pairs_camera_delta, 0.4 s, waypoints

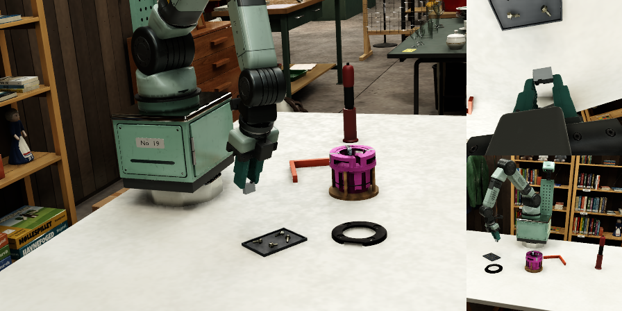R 28 48 1458, -12 80 58, -80 27 -54, 25. Camera 603, -8 -95 -29

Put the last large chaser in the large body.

position x=+68 y=-34 z=+50 rotation rx=-1.0 ry=-14.0 rz=-4.6 grip=-25
